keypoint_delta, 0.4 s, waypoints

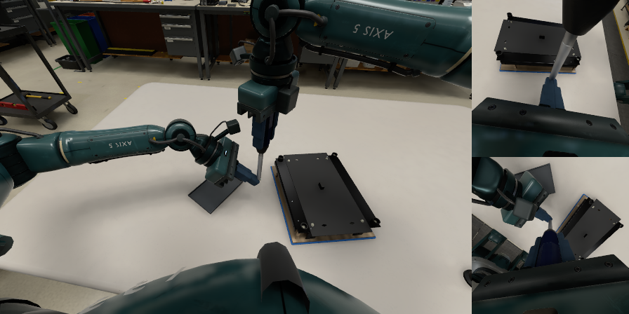R 56 249 303, 1 100 -1, 65 0 76, 29. L 45 387 304, 78 62 -9, -12 1 -99, 0. Base. Head 10 45. Camera 1261, 0 71 71, 100 0 0

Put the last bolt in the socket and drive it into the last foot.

R500499500518501522481501478 L500500500499500495501500504 B500500500 E500500
